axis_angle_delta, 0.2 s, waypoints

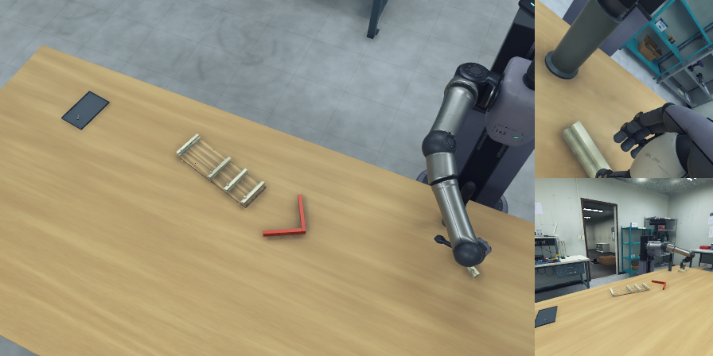R 479 29 48, -1 1 -100, -90 43 1, 31, tips 12 17 104, 17 61 105, 4 61 105, -10 62 102. Base. Camera 1336 -185 1552, -47 -25 -85, -45 89 -1

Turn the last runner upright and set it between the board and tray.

position: -0.1 0.1 -2.5; rotation: -0.27 -0.60 0.75 0.6; gripper: 3.1; thumb: 0.0 0.0 0.0; index: 0.0 0.0 0.0; middle: 0.0 0.0 0.0; ring: 0.0 0.0 0.0
base: 0.0 0.0 0.0
